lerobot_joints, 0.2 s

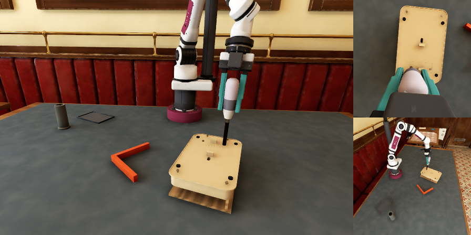R joints -23 20 107 -28 51 37, 396 124 179, 22 -9 -97, -30 -95 2, 33. Camera 898 12 334, -93 -5 -35, -6 100 1
{"j1.pos": -23.3, "j2.pos": 20.1, "j3.pos": 107.2, "j4.pos": -28.1, "j5.pos": 50.9, "j6.pos": 37.1, "grip.pos": 42}

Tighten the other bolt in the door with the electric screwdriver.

{"j1.pos": -26.3, "j2.pos": 23.3, "j3.pos": 102.7, "j4.pos": -33.4, "j5.pos": 57.1, "j6.pos": 39.3, "grip.pos": 0}
